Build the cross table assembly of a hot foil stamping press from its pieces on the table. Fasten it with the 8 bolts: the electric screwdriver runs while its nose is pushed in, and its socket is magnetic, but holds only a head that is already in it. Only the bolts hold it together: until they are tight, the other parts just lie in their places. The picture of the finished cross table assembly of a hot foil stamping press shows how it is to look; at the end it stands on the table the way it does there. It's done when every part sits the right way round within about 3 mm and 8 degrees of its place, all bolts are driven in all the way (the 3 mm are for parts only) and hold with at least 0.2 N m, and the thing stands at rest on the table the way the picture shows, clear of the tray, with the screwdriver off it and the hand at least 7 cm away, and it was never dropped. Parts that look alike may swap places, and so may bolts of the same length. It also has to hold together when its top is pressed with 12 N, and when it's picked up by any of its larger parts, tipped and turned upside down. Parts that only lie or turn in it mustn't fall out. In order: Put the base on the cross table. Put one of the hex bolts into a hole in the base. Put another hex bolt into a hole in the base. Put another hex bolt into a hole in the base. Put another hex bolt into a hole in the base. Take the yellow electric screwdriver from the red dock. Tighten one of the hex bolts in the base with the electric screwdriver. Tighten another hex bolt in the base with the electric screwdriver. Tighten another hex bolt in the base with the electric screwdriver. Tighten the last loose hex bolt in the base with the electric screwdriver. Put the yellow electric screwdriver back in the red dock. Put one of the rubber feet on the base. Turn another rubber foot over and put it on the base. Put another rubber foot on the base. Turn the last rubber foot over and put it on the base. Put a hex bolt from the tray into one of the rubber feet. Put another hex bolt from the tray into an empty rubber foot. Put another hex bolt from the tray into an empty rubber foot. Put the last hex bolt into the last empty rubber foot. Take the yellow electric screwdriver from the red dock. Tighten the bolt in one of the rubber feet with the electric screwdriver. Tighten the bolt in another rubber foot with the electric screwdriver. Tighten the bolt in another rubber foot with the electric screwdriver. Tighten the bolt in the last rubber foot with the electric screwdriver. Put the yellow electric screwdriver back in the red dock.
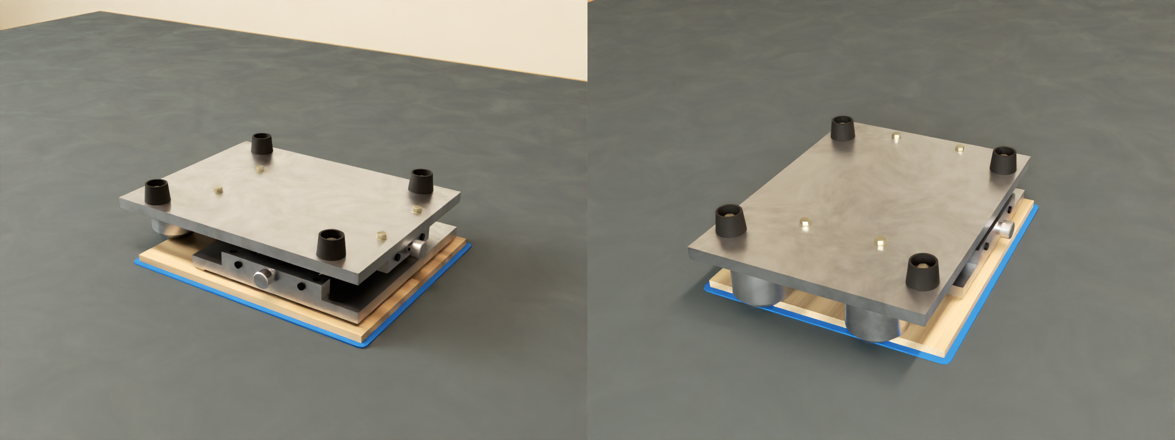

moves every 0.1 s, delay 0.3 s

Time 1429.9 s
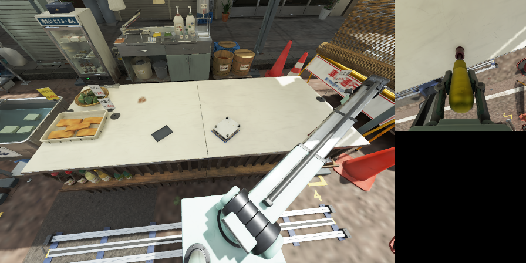C553 R726644397500600499597500474035e706593382 E495552

R447480507500496500500
R439486507500496500500
R434491508500495500500
R433495509500495500500
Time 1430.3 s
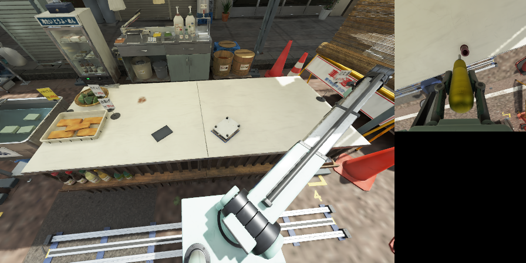C553 R716636399500600499597500477035e697584383 E495552

R432497510501495500500
R431498510501495500500
R431499510501495500500
R431500509500495500500
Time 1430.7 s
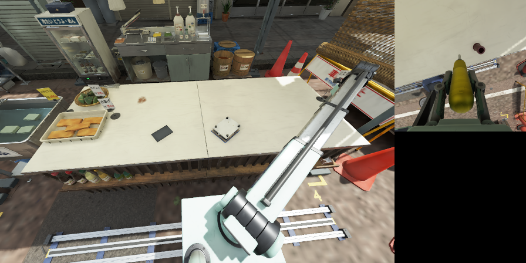C553 R695634402500600499598499482035e677583385 E495552

R432501510500496501500
R431501510500496501500
R431501510500496501500
R430500509500495500500
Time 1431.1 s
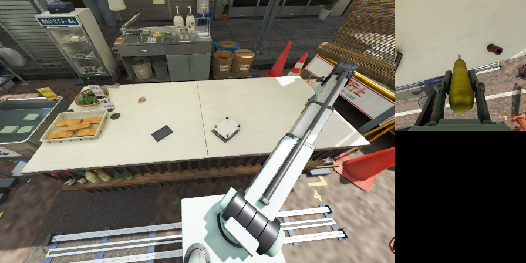C553 R673634405501600500599499487035e657583386 E495552

R430502509500495500500
R431504509501495500500
R431506508501495500500
R431507508501495501500
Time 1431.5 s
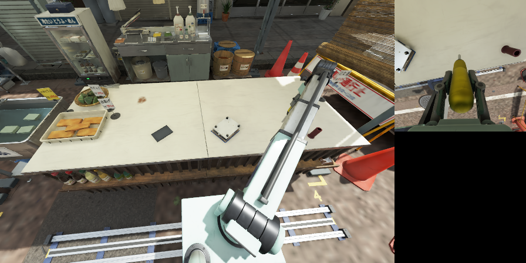C553 R652635408500600500600499492035e637584388 E495552

R431506508500495501500
R432506509500496501500
R432507509500496500500
R432508509500496500500
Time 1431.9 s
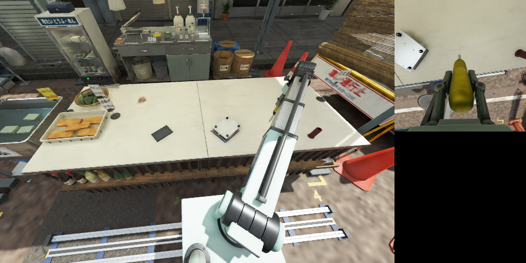C553 R630637411500600500600500497035e618586389 E495552

R432509509500495500500
R432511509501495500500
R434514509501495500500
R438517509501495501500
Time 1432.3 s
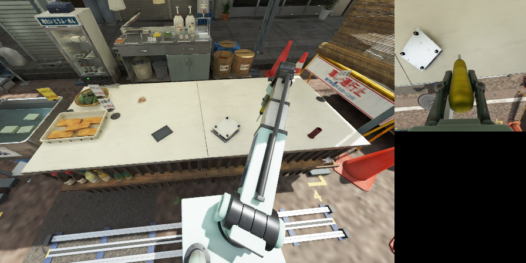C553 R606641415501600500600499503035e599589391 E495552

R448519508500496501500
R461519506500497501500
R475516503
R487511501
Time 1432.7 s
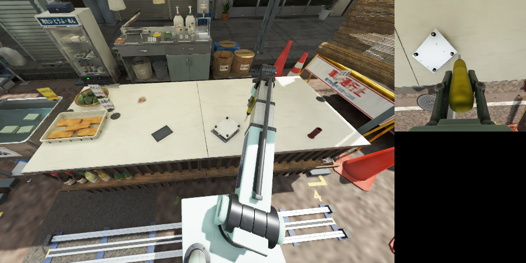C553 R589645417500600501600499507035e582594393 E495552

hold
hold
hold
R500499500
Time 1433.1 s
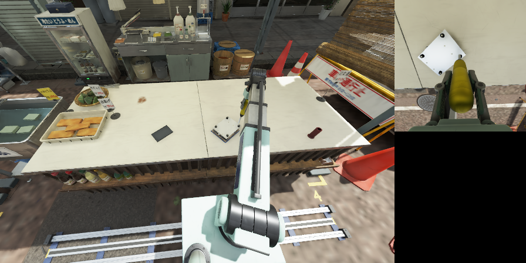C553 R583650418500600501600500509035e577598393 E495552

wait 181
R501499499
R502500496
R504501494
R505502492500500501500
R505502493
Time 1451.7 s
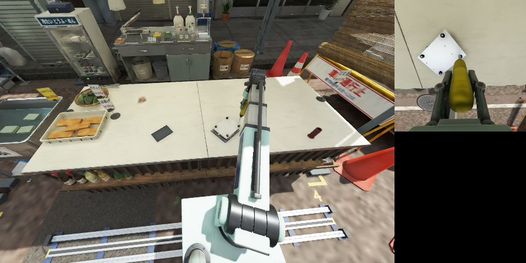C553 R583650418500600501600500509035e577598393 E495552

hold
R502500497
hold
hold
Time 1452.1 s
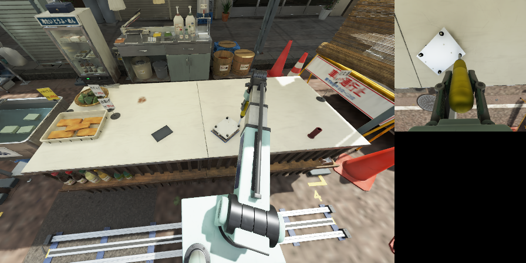C553 R584651416499600501600501509035e578599391 E495552

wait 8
R500501500
R500504500
R500504500
hold
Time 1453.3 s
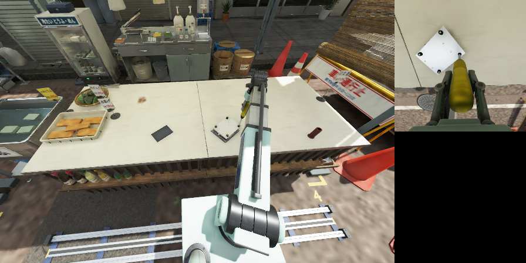C553 R584651415499600501600501509035e578599391 E495552

hold
hold
hold
hold
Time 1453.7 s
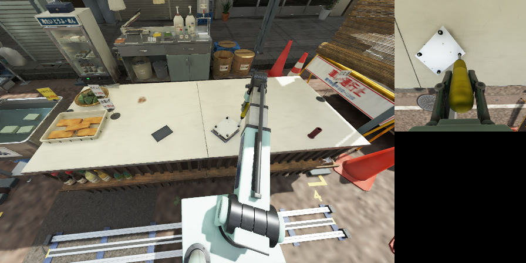C553 R584653415499600501600501509035e578600391 E495552

hold
hold
hold
hold
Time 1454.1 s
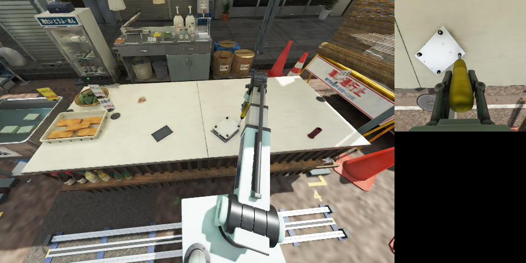C553 R584653416499600501600501509035e578600391 E495552

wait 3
R500499499
hold
R500500498
R501500499
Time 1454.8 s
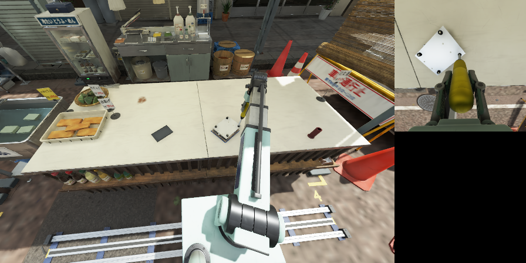C553 R584653415499600501600501509035e578600391 E495552

R501501499
R501502500
R500504500
R500505500
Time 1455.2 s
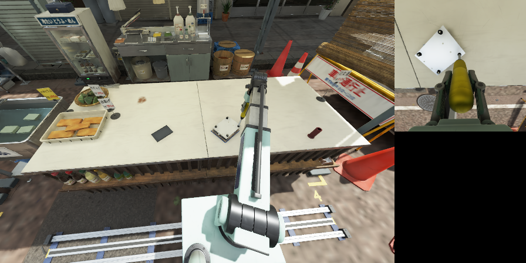C553 R584653415499600501600501509035e579600390 E495552

R500505500
R500505500
hold
R500505500
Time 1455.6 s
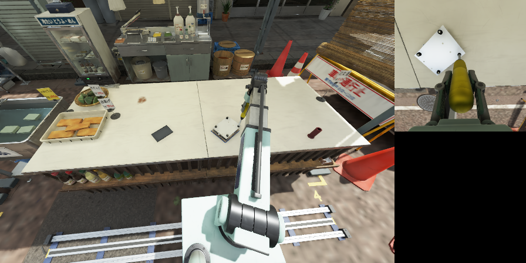C553 R585654415499600501600501509035e579601391 E495552

hold
hold
hold
hold
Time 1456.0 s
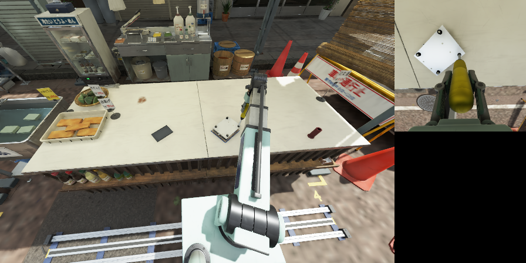C553 R585654415499600501600501509035e579602391 E495552

R500504500
hold
hold
R500504500
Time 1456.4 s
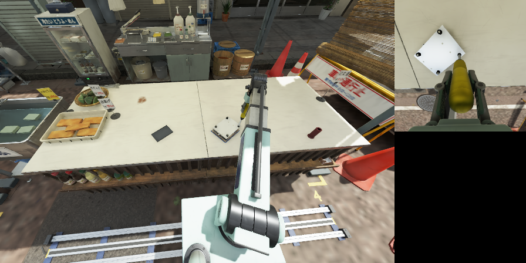C553 R585654415499600501600501509035e579602391 E495552

hold
hold
hold
hold
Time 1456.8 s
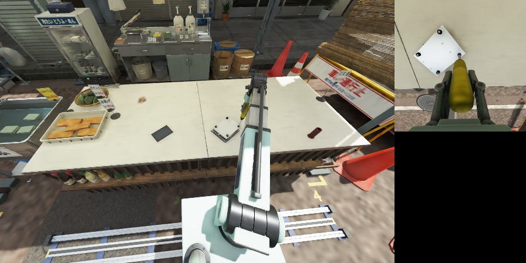C553 R585655415499600501600501509035e579602391 E495552

hold
R500504500
hold
hold
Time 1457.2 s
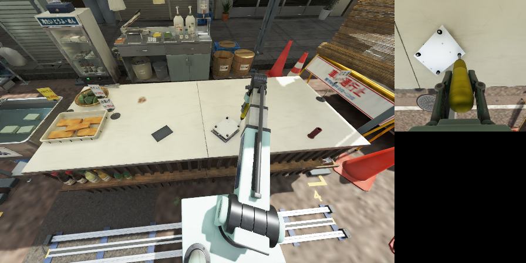C553 R585655415499600501600501509035e579602391 E495552

R500504500
hold
hold
R500504500
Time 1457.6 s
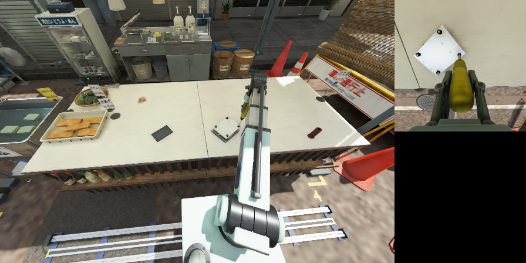C553 R585655415499600501600501509035e579602391 E495552

hold
hold
R500504500
hold
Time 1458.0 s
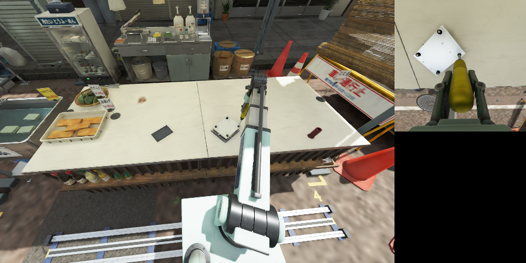C553 R585655415499600501600501509035e579602391 E495552

R500504500
hold
R500505500
hold
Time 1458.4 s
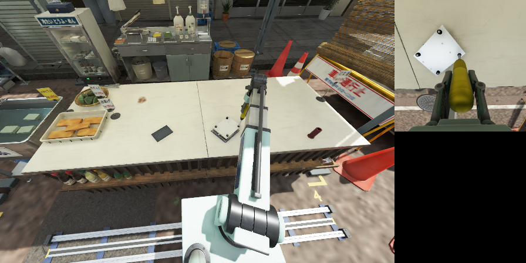C553 R585655415499600501600501509035e579602391 E495552

hold
hold
hold
hold
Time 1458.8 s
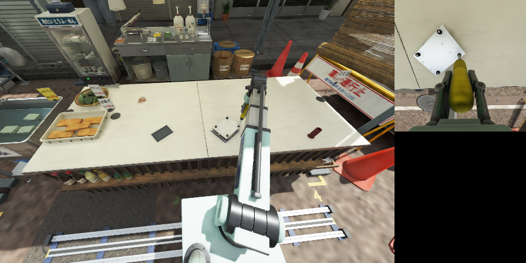C553 R585655415499600501600501509035e579602391 E495552

hold
R500504501
hold
hold
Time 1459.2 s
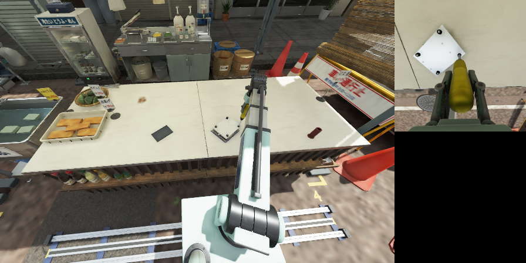C553 R585655415499600501600501509035e579602391 E495552

R500504500
hold
hold
R500505500
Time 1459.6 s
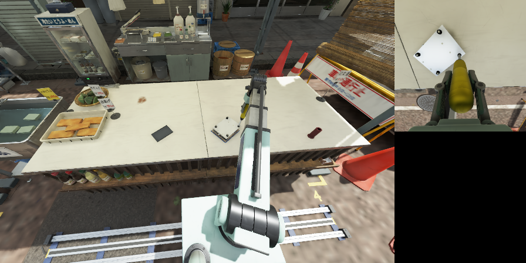C553 R585655415499600501600501509035e579602391 E495552

hold
R500504500
hold
hold
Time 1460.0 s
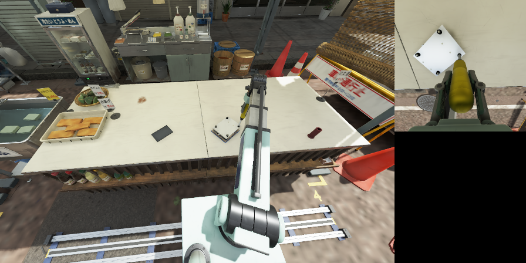C553 R585656415499600501600501509035e579603391 E495552

hold
hold
hold
hold
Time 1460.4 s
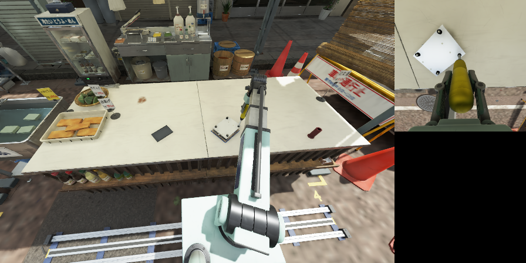C553 R585656415499600501600501509035e579603391 E495552

hold
hold
hold
hold
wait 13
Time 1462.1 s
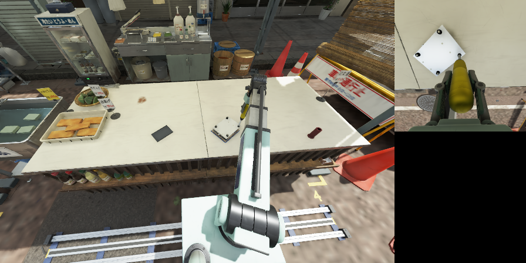C553 R585656415499600501600501509035e579603391 E495552

hold
hold
hold
hold
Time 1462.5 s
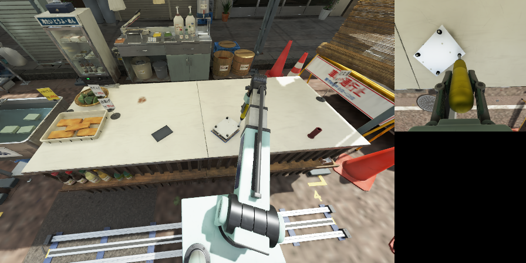C553 R585656415499600501600501509035e579603391 E495552

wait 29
R500501500
R500497500
R498490503
R494481507500500499500
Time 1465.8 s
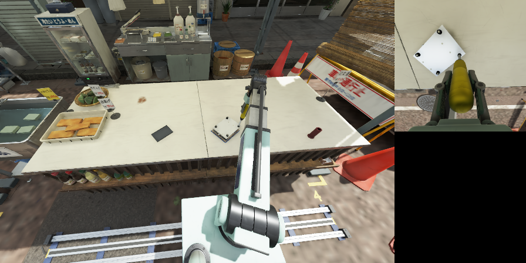C553 R585656415499600501600501509035e579603391 E495552

R486475516
R476472526501500499500
R468478535501500499500
R462485542500500498500
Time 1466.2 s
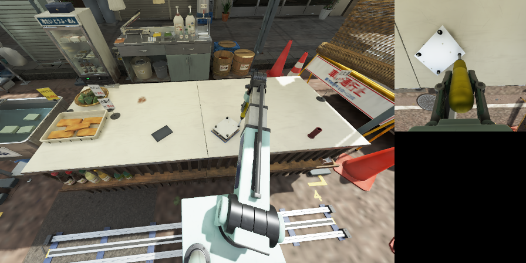C553 R583651417500600500600500509035e577599392 E495552

R460493545500500498500
R461501544500500498500
R467508538
R476513528
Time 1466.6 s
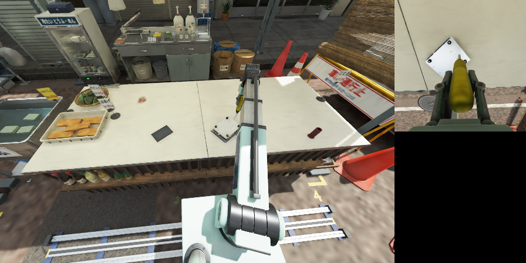C553 R573646429502600501600498509035e568594404 E495552

R485513518
R492511509
hold
hold
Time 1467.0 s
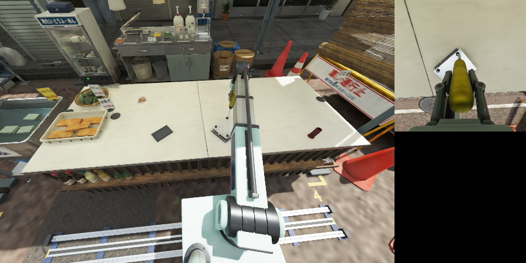C553 R564650440503600501600497509035e560597414 E495552

hold
hold
hold
hold
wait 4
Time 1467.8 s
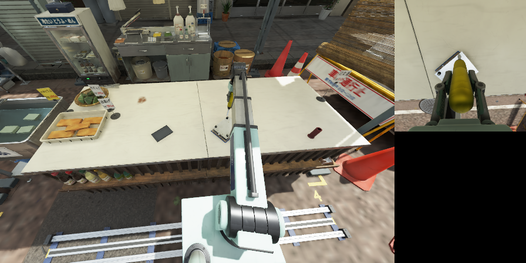C553 R563651440503600501600497509035e559598415 E495552

hold
hold
hold
R499499500
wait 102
R501499498
R501499495
R501500492
R501500490
R501500492
